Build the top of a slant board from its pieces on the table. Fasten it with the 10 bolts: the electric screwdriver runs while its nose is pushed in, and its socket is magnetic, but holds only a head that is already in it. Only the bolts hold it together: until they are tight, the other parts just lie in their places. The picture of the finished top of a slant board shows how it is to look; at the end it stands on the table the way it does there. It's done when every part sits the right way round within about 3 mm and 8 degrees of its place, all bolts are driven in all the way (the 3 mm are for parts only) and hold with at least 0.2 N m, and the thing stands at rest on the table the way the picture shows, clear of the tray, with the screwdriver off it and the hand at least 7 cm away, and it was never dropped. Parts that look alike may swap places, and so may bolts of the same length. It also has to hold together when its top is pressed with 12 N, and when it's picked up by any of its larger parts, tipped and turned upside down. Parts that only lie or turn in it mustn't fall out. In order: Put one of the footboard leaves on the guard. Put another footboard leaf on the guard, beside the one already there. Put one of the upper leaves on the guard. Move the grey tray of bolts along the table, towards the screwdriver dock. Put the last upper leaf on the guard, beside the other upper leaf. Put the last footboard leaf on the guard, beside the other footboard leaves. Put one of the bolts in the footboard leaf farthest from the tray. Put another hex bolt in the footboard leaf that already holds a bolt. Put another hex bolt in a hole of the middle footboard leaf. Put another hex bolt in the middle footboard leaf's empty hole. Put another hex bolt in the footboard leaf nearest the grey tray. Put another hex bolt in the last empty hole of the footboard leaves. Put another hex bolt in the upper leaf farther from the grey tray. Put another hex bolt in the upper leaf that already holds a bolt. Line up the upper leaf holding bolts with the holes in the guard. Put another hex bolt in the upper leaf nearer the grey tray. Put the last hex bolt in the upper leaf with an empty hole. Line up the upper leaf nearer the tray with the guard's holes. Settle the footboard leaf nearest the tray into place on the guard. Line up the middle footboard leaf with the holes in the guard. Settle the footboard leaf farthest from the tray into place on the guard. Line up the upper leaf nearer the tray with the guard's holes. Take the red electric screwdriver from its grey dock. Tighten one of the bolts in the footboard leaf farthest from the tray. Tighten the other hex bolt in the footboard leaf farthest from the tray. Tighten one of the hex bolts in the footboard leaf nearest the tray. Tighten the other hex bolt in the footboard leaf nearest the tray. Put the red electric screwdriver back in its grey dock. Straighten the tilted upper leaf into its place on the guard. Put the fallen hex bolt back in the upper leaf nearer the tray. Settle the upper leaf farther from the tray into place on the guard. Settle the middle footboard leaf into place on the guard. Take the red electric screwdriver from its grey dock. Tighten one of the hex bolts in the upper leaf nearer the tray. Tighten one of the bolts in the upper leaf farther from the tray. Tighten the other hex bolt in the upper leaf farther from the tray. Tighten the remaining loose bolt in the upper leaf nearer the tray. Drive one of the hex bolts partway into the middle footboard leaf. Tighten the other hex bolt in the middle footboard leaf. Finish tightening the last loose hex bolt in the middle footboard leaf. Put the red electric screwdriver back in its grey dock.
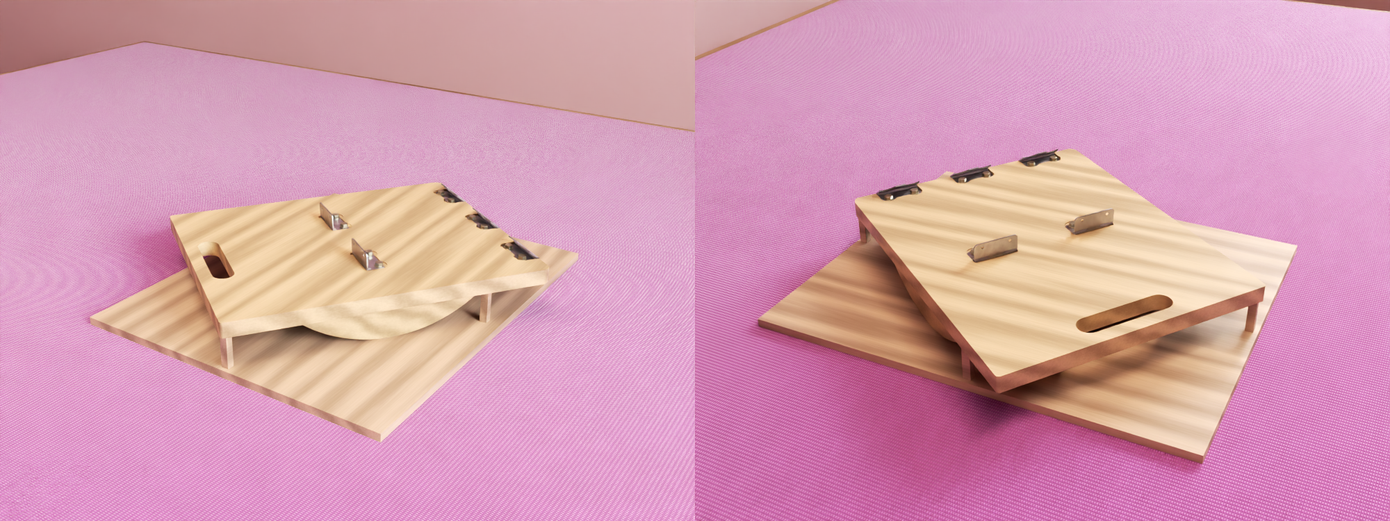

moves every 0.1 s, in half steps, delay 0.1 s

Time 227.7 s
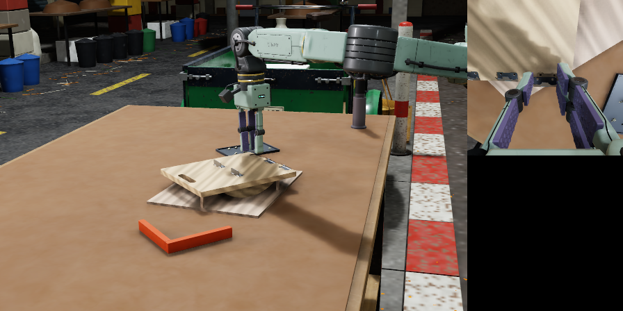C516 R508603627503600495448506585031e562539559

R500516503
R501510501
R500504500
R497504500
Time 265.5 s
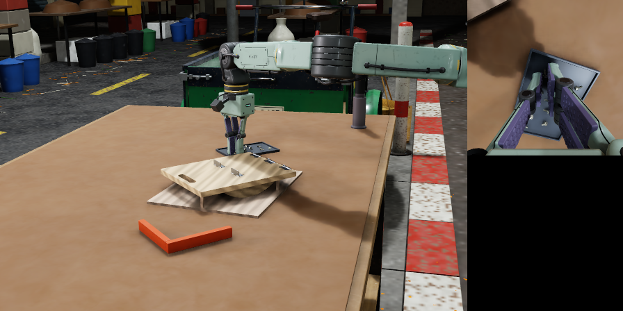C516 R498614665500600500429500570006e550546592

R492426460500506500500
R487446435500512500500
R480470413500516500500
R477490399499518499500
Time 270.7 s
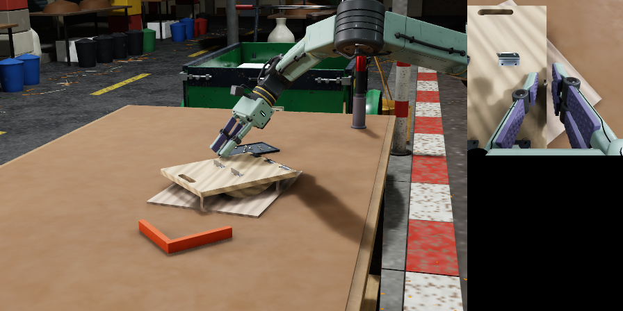C516 R490605626434564460448500585019e558529573

R506504503471500545500
R503502503481500529500
R500500500491500514500
hold
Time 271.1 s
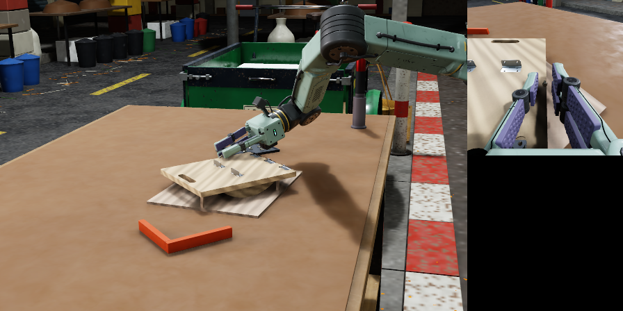C516 R491606627418528451449500586019e553534586

hold
hold
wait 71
R500502500
R499504499
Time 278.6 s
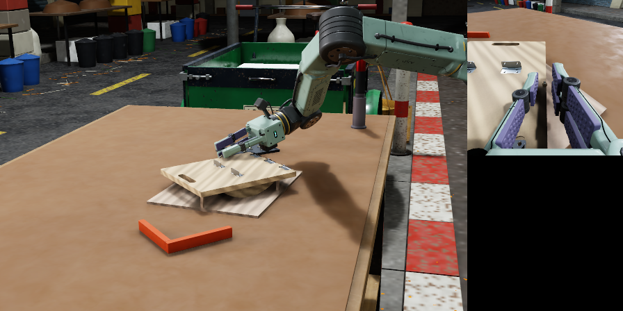C516 R491606627417526450448500586019e552535586

hold
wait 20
R500500500500500500482
hold
hold
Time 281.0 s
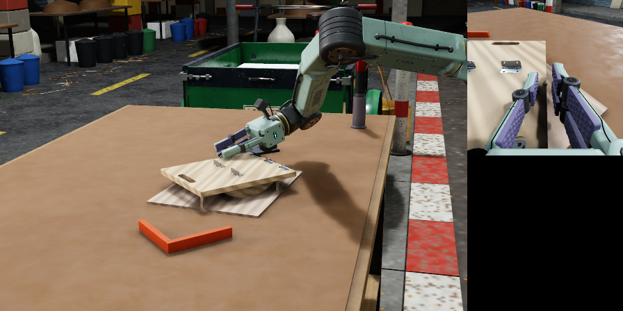C516 R491606627417526450448500586018e552535586

hold
hold
hold
hold
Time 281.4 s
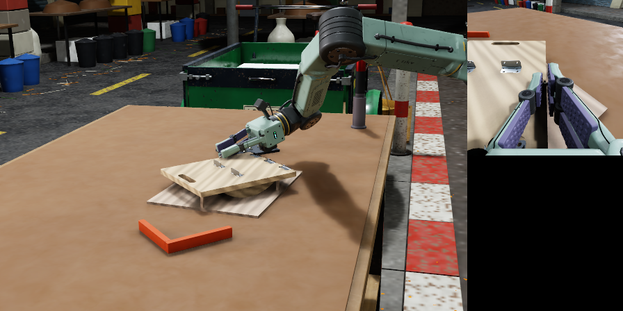C516 R491606627417526450448500586006e552535586

hold
hold
hold
hold
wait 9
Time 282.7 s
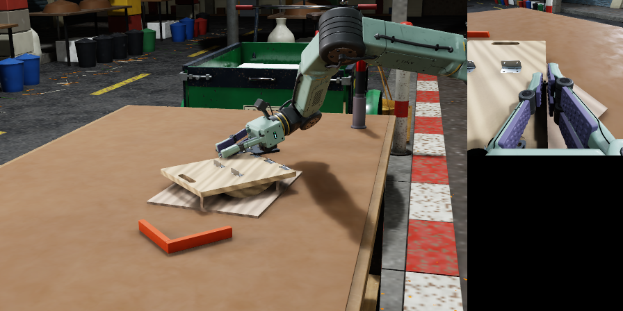C516 R491606627417526450448500586006e552535586

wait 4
R500498500
R500488500501500496500
R499474499507500487500
R493462496519498471500
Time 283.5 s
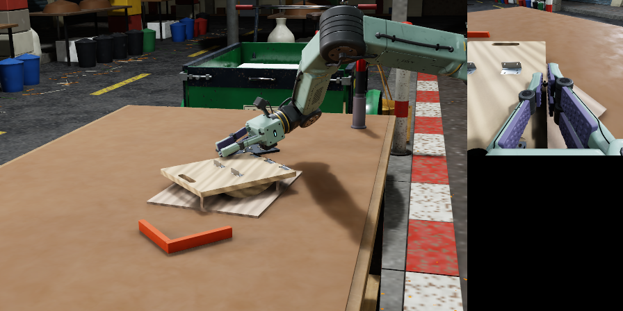C516 R491605627418529451449500586006e553534586

R490456493529500452500
R493462490535510438500e544482393
R499472487536522434500
R502484482532534433500e547512396
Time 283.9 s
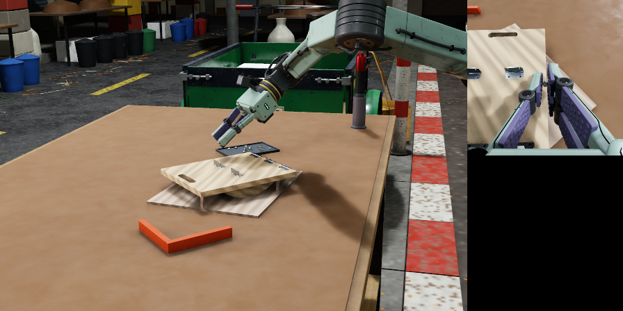C516 R489597625434565463452501588006e559527572

R506492483528544434500
R509498483521548435500
R509500486515552438500
R511502486505560445500
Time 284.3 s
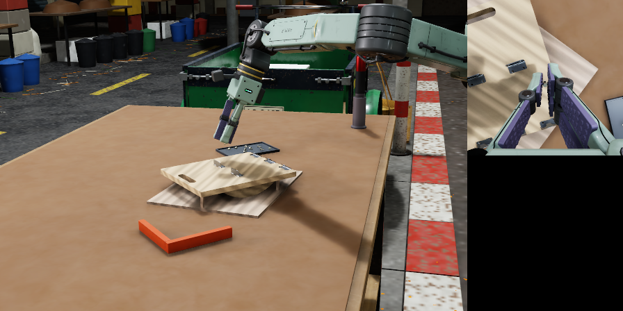C516 R491595621466594492482501598006e566530555

R517504486499568456500
R521504488495574474500
R521502488494578489500
R524502485494580497500
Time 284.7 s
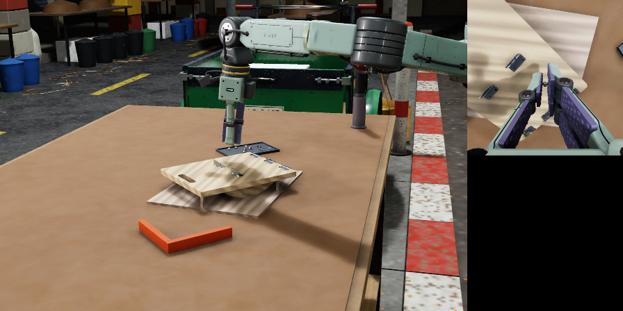C516 R494596619491600501532502595006e565535555

R527502485494582500500
R528502486496582501500
R530502488497582500500
R530502485496580501500
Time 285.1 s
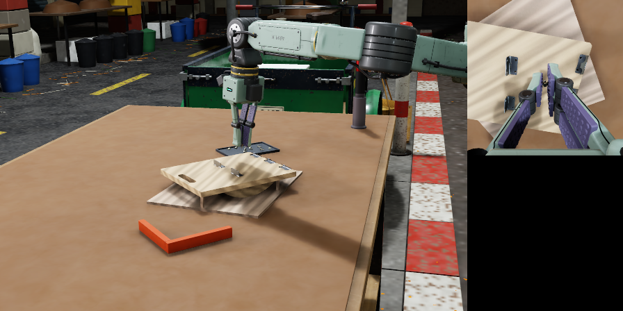C516 R500596616492600503580505559006e568537550

R533502485497580503500
R533502485497582503500
R531502483497584503500
R528502483499582501500
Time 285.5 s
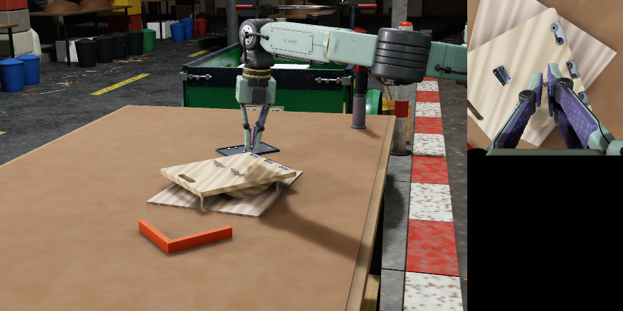C516 R507596612492600505600508504006e572539544

R528502483499580501500
R529502481500580503500
R530500479500582503500
R530500479500584503500
